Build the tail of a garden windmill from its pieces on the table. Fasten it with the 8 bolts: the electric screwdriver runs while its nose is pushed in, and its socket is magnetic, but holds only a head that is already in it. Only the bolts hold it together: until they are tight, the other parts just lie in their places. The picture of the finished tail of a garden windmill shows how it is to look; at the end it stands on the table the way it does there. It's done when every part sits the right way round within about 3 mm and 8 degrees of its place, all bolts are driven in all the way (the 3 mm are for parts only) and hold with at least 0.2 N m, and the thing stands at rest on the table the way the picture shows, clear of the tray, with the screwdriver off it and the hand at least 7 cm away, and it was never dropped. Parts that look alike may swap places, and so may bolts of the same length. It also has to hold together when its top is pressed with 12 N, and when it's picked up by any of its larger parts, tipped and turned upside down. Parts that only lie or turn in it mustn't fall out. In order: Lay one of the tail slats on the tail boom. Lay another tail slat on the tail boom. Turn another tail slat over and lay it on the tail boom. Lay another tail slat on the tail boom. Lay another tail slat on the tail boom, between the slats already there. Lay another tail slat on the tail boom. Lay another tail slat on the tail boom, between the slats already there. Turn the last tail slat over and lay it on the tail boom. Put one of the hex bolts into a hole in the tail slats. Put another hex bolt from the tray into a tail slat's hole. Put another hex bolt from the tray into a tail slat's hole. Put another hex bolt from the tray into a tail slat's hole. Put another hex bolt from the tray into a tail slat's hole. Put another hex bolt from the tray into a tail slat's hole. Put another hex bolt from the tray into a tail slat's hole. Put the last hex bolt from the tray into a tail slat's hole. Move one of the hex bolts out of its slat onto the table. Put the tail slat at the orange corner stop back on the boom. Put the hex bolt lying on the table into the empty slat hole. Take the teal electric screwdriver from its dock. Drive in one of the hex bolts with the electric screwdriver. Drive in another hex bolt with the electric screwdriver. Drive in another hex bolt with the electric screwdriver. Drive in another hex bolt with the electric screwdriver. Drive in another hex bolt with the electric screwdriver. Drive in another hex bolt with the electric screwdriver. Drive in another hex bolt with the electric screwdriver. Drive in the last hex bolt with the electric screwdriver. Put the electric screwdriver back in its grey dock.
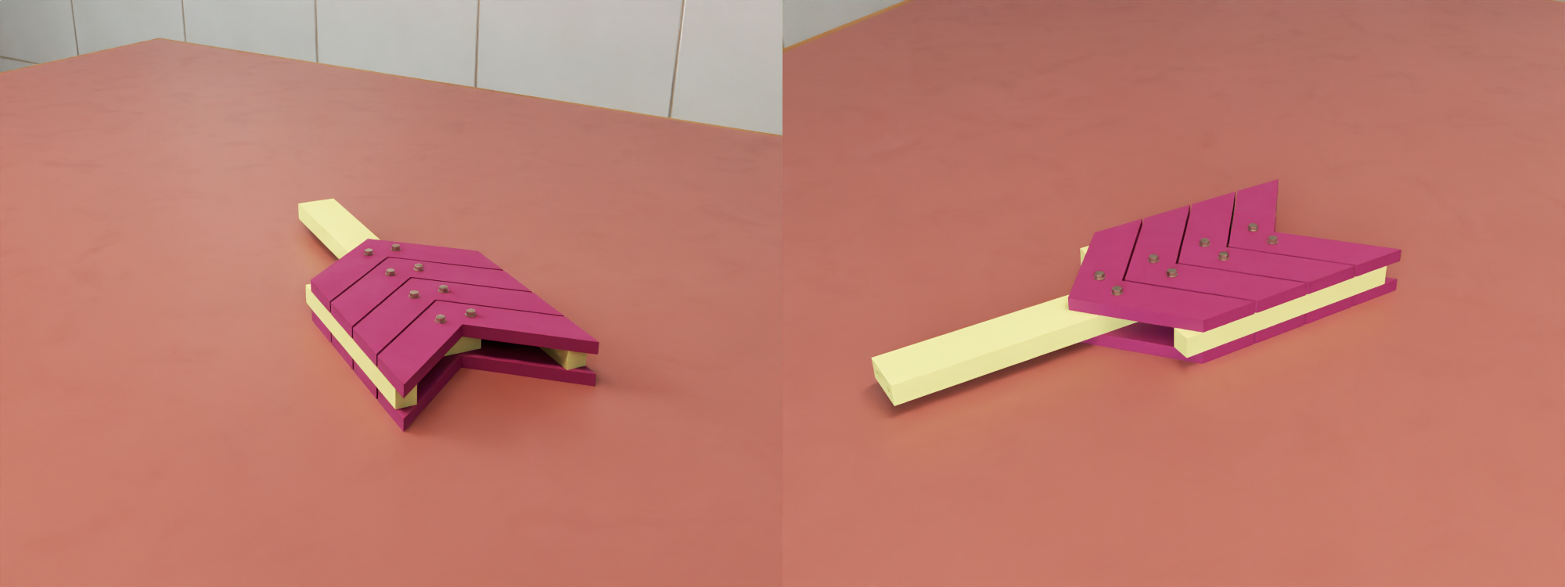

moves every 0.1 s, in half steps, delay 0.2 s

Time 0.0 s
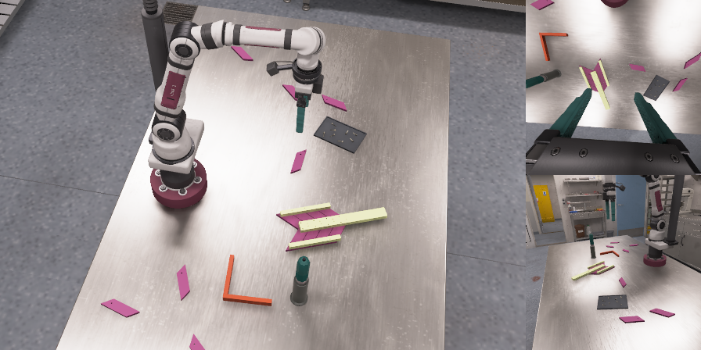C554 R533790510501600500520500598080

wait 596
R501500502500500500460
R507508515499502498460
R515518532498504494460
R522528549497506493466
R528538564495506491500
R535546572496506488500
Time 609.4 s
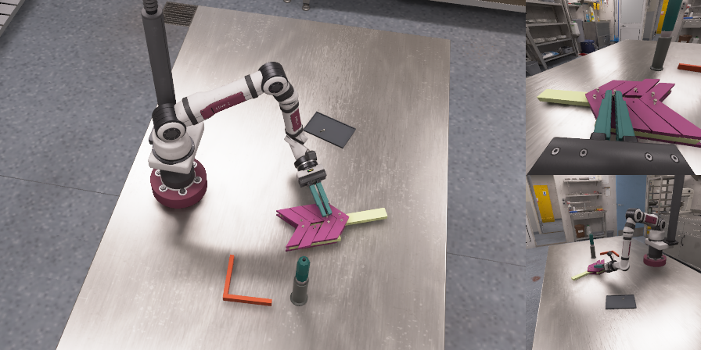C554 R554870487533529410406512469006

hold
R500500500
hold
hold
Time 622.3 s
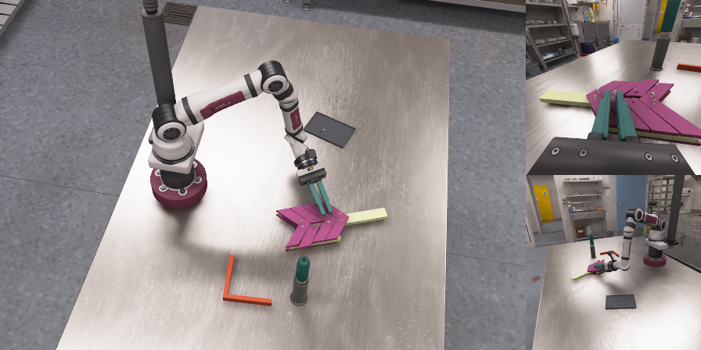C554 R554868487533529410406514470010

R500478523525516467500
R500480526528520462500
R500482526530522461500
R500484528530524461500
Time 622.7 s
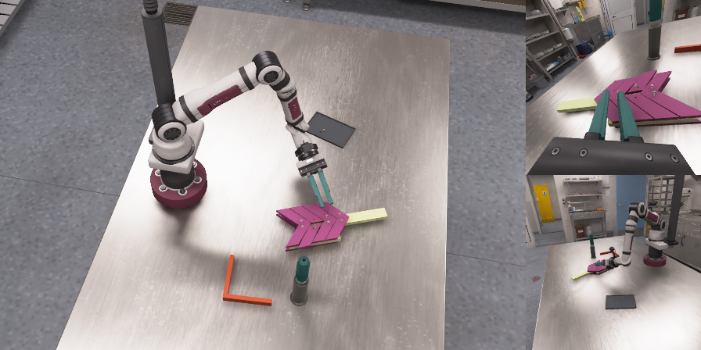C554 R553864492531536412409538483015

R501484533530526461500
R502486534530528461500
R505488535528528462500
R506490536528528462500
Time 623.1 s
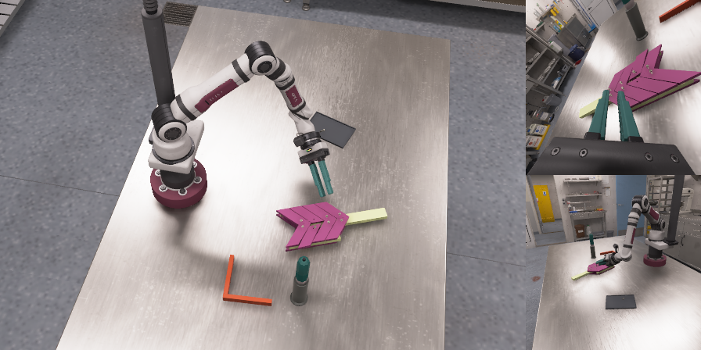C554 R554860499528547416424564511015

R506490539528530465500
R506490539528532465500
R504492537528534465500
R503492539527536466500
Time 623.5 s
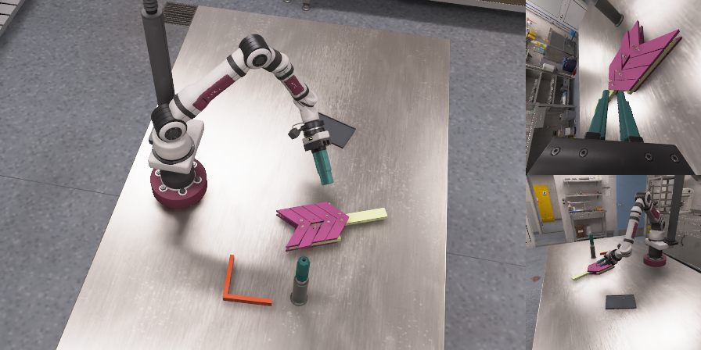C554 R555857507525557421450577540015

R501494540525536467500
R501496540525536467500
R504498540525538467500
R504500540525540470500
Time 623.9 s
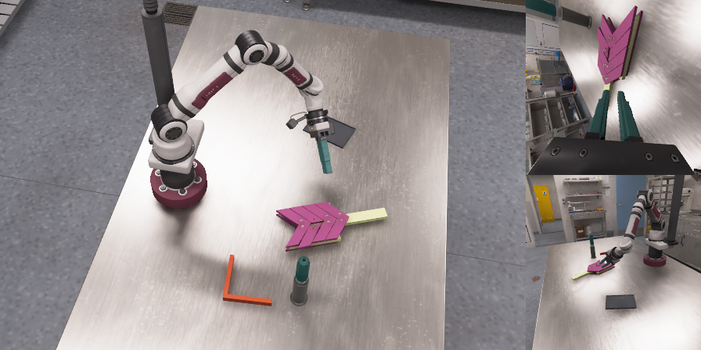C554 R556856516520566427485575564015

R502502542523540471500
R502502544523540471500
R502502547523542471500
R502504544522544473500
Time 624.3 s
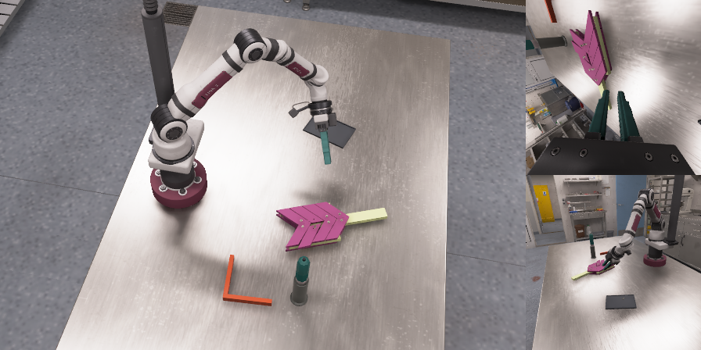C554 R557856525516574434523562575015

R504506543521544475500
R502506542520544477500
R502506542520546477500
R504508543520548477500
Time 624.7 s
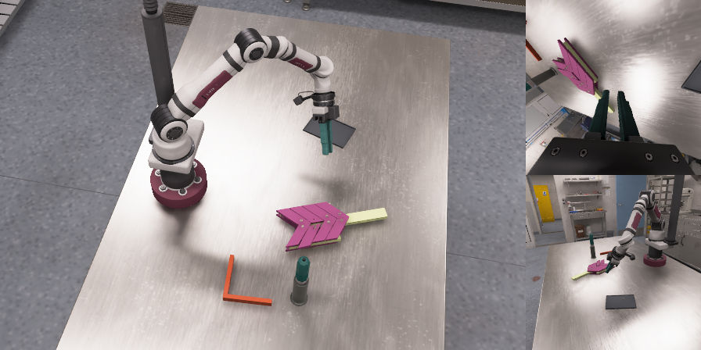C554 R557856535511581442558542570015

R502510542518548478500
R502510542518548481500
R502512542516548482500
R502514542515550483500
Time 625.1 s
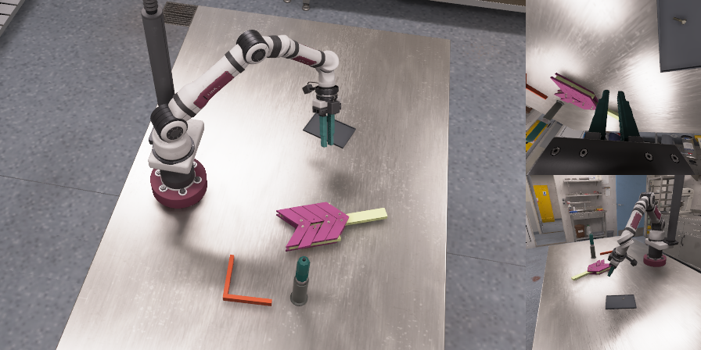C554 R558858544505587450585522547015

R501514540515550483500
R501514540516552485500
R503512539514552486500
R503514539513552487500
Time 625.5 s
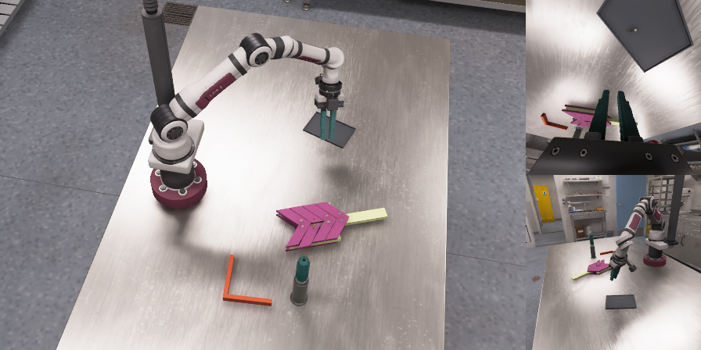C554 R558861552499591459599506513015

R502516537511552488500
R500518538511554491500
R500518538511554491500
R502518537509554493500
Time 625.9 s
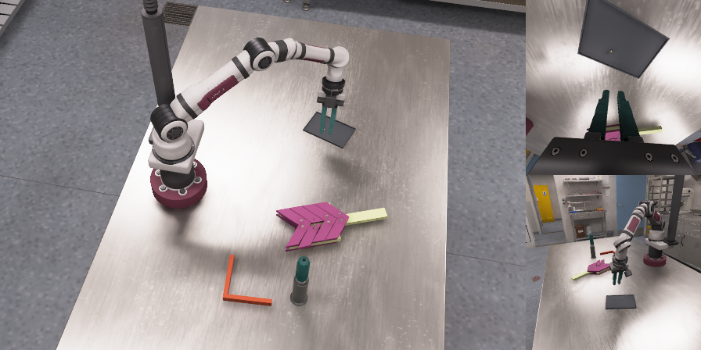C554 R558864561493595469596498473015

R502520534508554494500
R502522532509554495500
R502524529507554497500
R504524527506552498500
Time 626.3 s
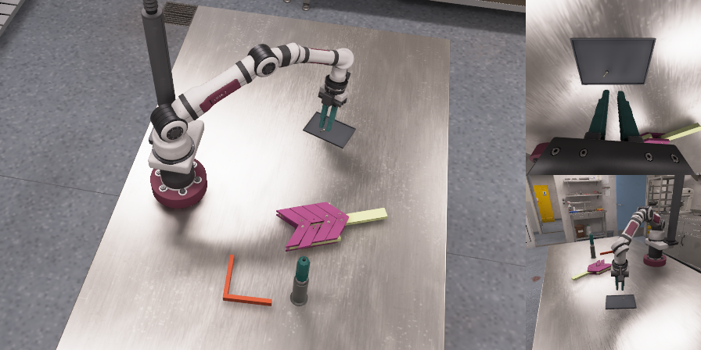C554 R558868568487597479577496436015

R503522526504548499500
R501520520504538499500
R500514513503524500500
R502506506503512500500
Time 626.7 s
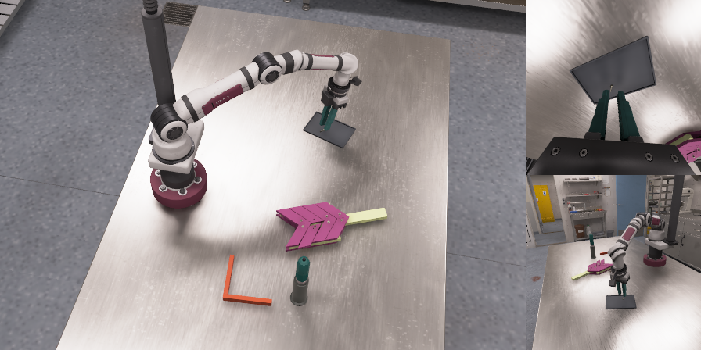C554 R558873574482598488548498412015

hold
R500500500
hold
hold
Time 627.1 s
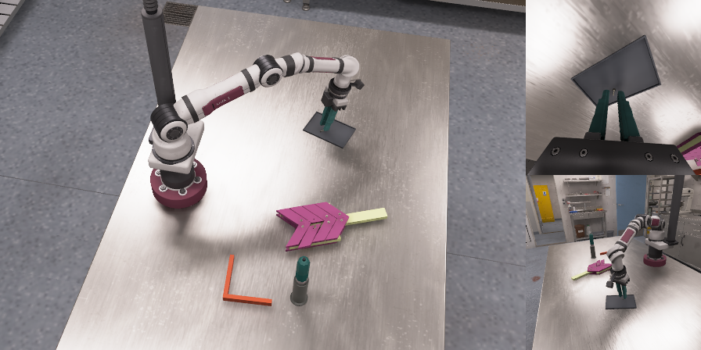C554 R559874575481598491540500409015

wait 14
R500502500
R502508499
R500516497
R500518497
R502514499
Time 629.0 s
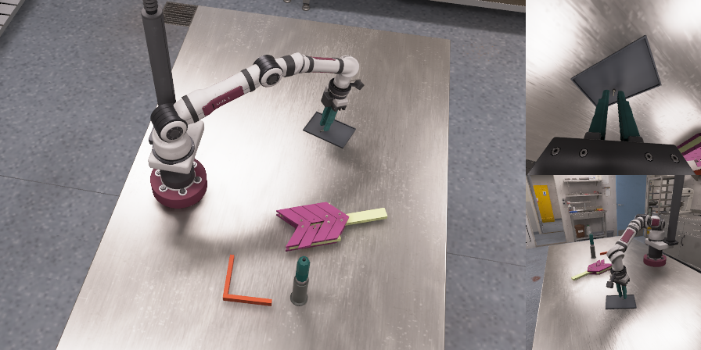C554 R559875575481598491541500409015

R502510499
R502506499
R500504500
hold
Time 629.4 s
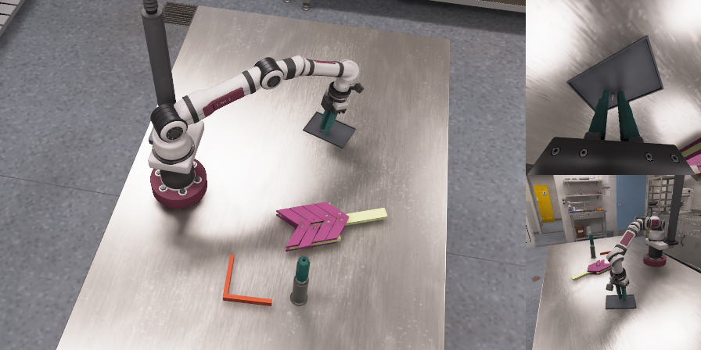C554 R559878575481598491541500409015

hold
R500502500500500500485
hold
hold
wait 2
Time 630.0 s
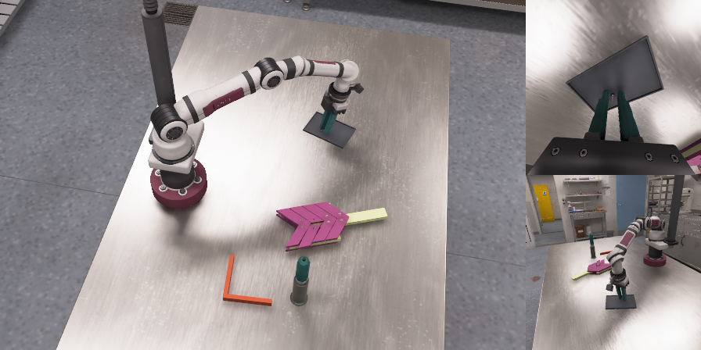C554 R559878575481598491541499409012

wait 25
R499494498500498500500
R496484495500492503500
R496478488498480504500
R495478481498470507500
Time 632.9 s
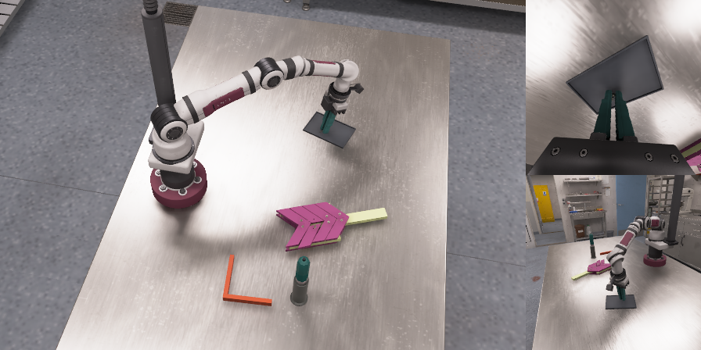C554 R559878575481598491541500409006

R495482471497458510500
R495484465497450512500
R494486461497448515500
R492488458498448517500
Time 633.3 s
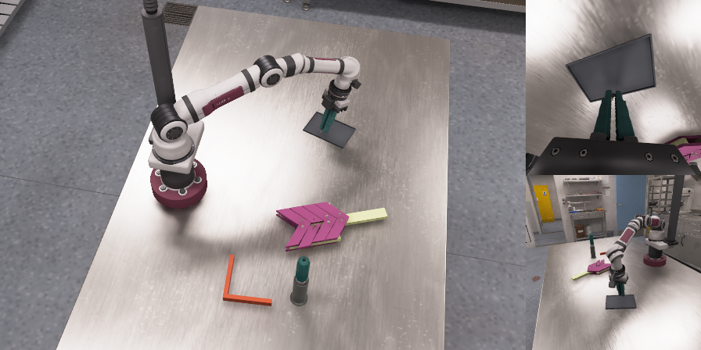C554 R558873570479596484564502423006

R492490458499448518500
R493490459498448520500
R492490458498448520500
R492490455499448521500
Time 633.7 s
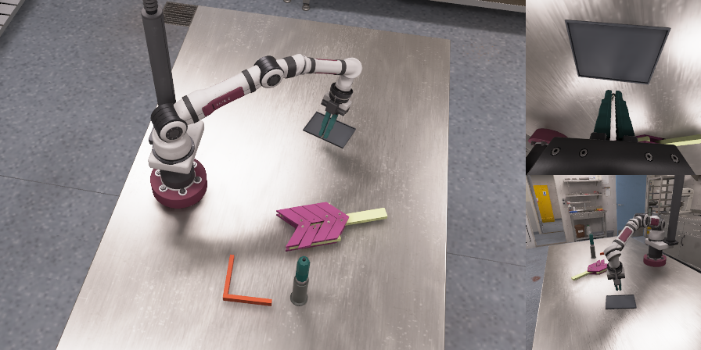C554 R557871562476594476586509449006

R494488454500450523500
R493488452500450526500
R491490451501450527500
R492490448501452527500
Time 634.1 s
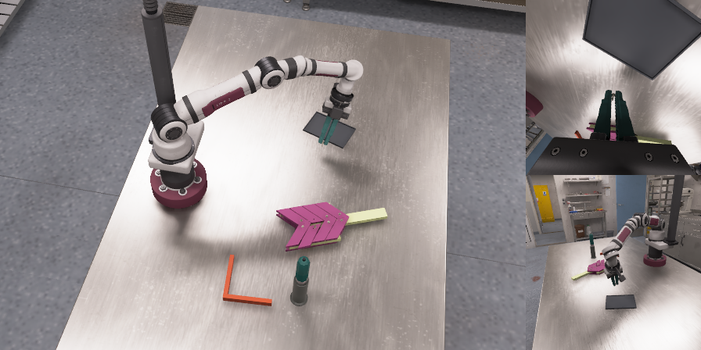C554 R556868551472589465596526490006

R492490448501452527500
R492492448502452529500
R492494448502454532500
R492494448503456533500
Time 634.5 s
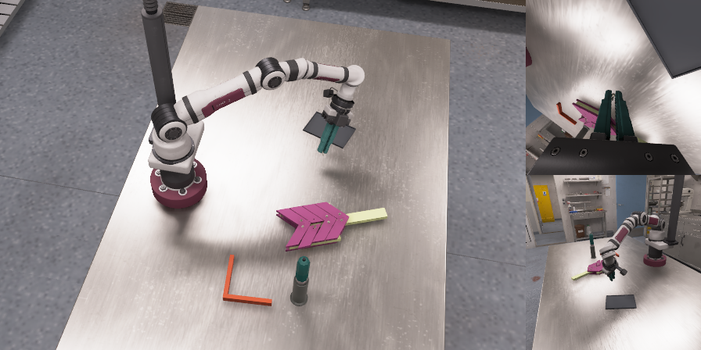C554 R554866542470585456588542521006

R493494447503456533500
R494494448503456533500
R491494451503458536500
R490494449504458537500
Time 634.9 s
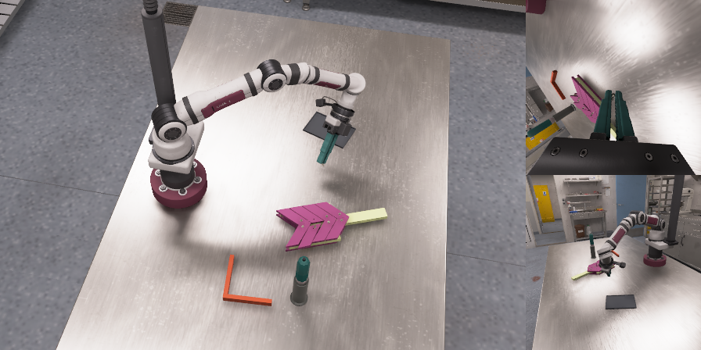C554 R553865529466578447560561552006

R492494448504460537500
R494494448506460539500
R493496449506462539500
R490496452506462539500
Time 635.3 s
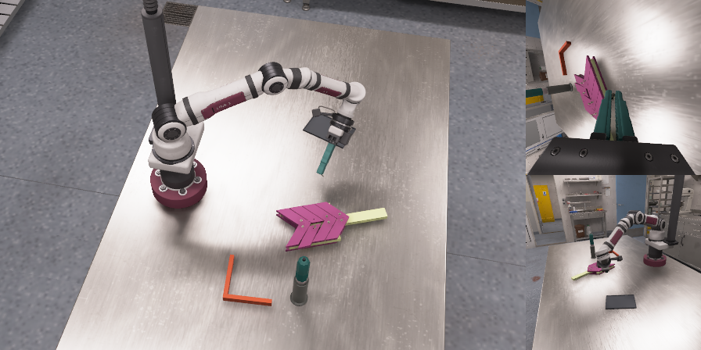C554 R551864519463571440527570566006

R491498453507464541500
R492502455507466543500
R492504455507466543500
R493504457507466543500
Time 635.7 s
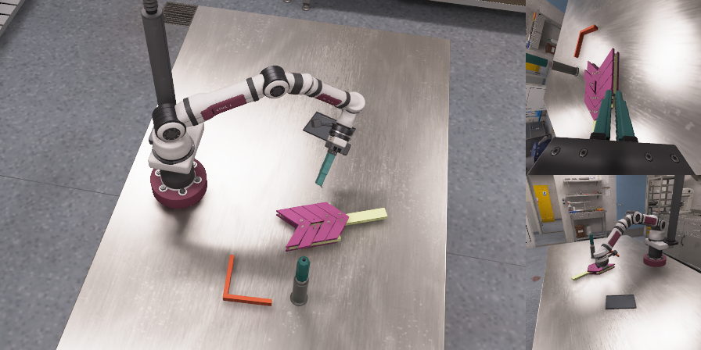C554 R549864509461563433486568572006

R493502457508468545500
R495500458508470545500
R494502461509472547500
R493504462507472548500
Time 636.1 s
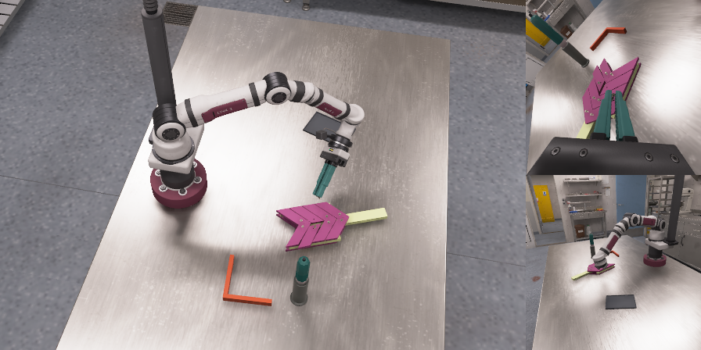C554 R547864499459554426448553567006

R494504464507474548500
R495504468509476547500
R496504473508480542500
R497506477506482536500
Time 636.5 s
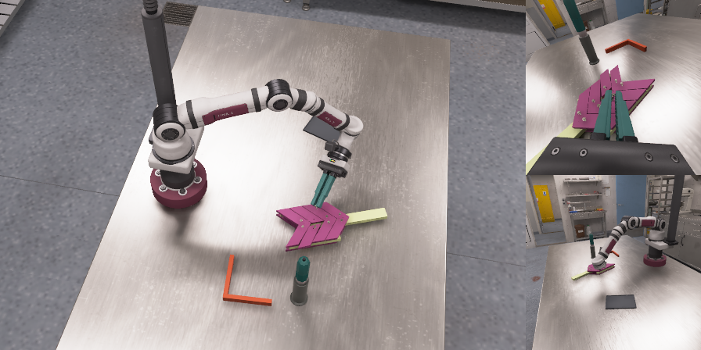C554 R545865491457544421421524556006

R499506486503488523500
R499506493503494513500
R502506496
hold
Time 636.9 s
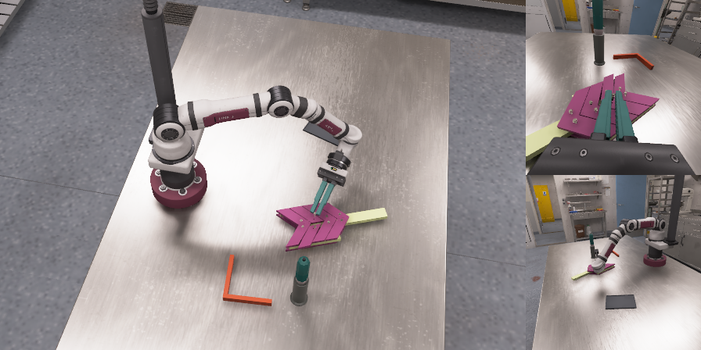C554 R545866486457536417411500546006

R500502500
R500502500
hold
hold
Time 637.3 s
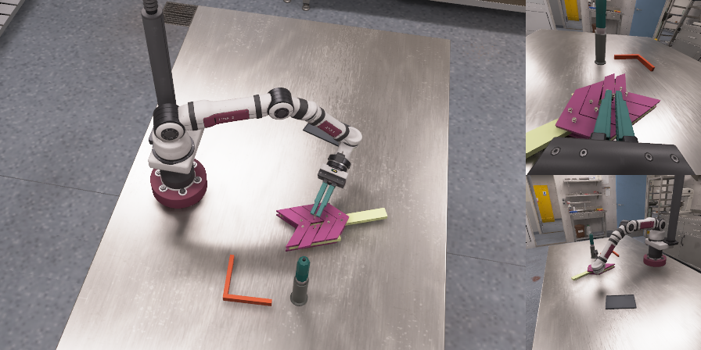C554 R545867485456536417411497546006

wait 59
R498500501
R497502502
R498504501
R498504501
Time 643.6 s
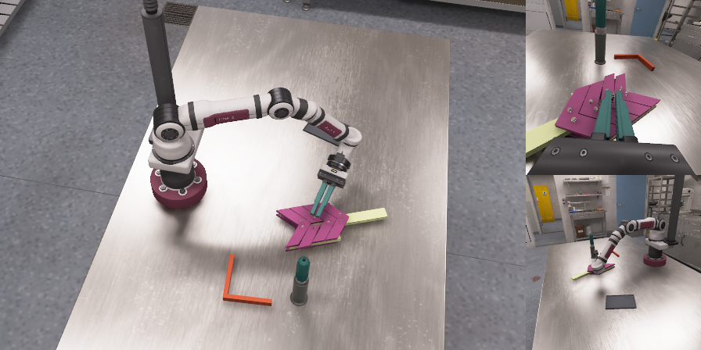C554 R545867485456536417411497546006

R500504500
hold
R500504500
R500504500
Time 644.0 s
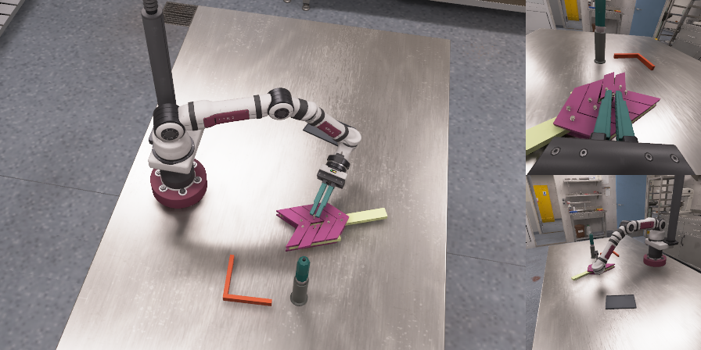C554 R544868485456536417411497546006

hold
hold
R500500500
R498502501
R499502498
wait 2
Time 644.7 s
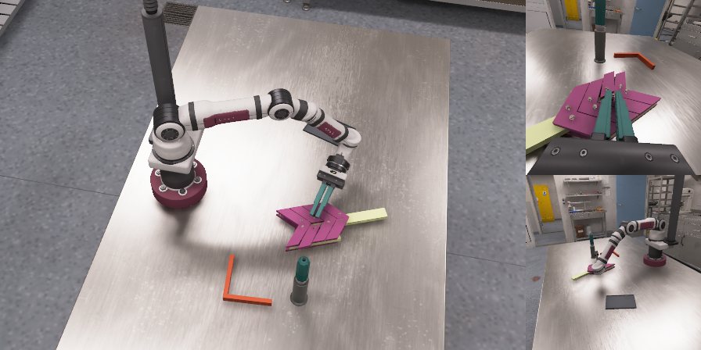C554 R544869486457536417411497546006

R499502498
hold
hold
hold
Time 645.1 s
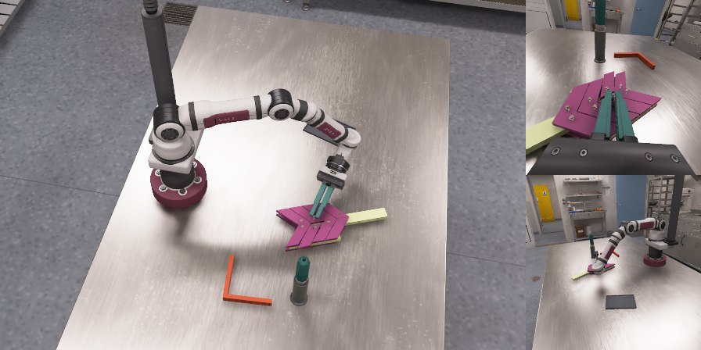C554 R544869485457536417411497546006

hold
hold
hold
hold
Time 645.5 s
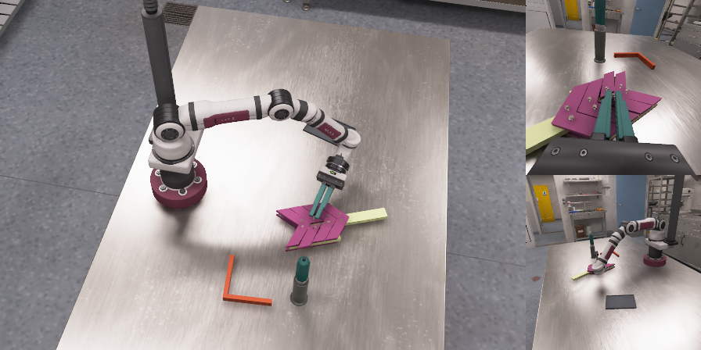C554 R544869485456536417411497546006

hold
hold
hold
hold
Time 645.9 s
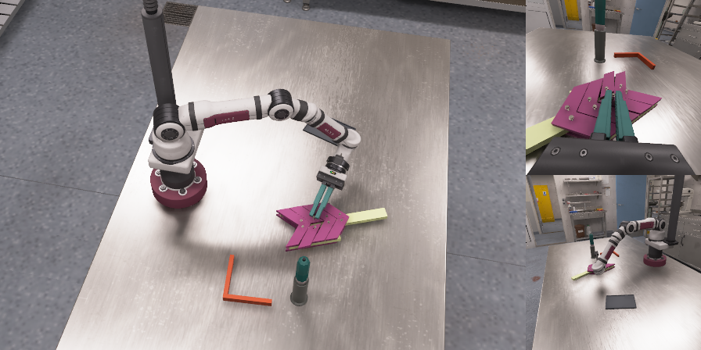C554 R544869485456536417411497546006

hold
R500502500
R500504500
R500504500
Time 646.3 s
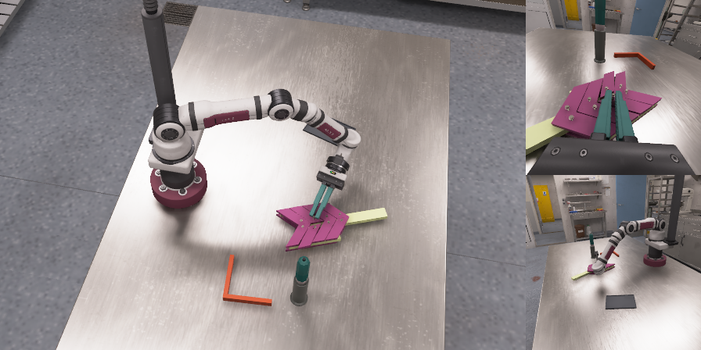C554 R544869485456536417411497546006

R501504502
R501502502500500500514
R500500500500498500504
hold
